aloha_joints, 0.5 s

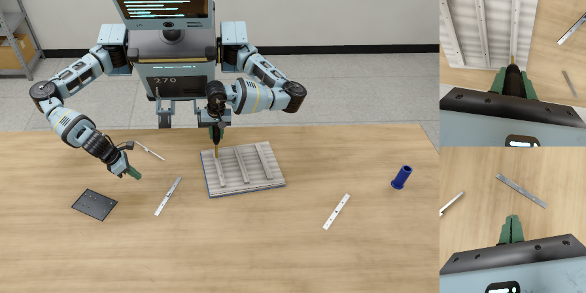R joints 113 46 -92 95 -72 61 -68, 540 -145 860, 0 53 -85, 94 30 18, 2. L joints 107 41 -70 126 89 -105 82, 403 160 926, 0 0 -100, -1 -100 0, 29. Torso joints 371. Base. Camera 1349 127 1871, -68 3 -73, 5 100 0
[1.874, 0.719, -1.224, 2.191, 1.555, -1.832, 1.434, 0.27, 1.974, 0.796, -1.604, 1.664, -1.262, 1.058, -1.179, 0.01, 0.371, 0.000, 0.000, 0.000]

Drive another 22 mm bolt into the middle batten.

[1.873, 0.720, -1.227, 2.195, 1.544, -1.831, 1.435, 0.00, 1.821, 0.784, -1.612, 1.823, -1.199, 0.689, -0.855, 0.00, 0.369, 0.000, 0.000, 0.000]
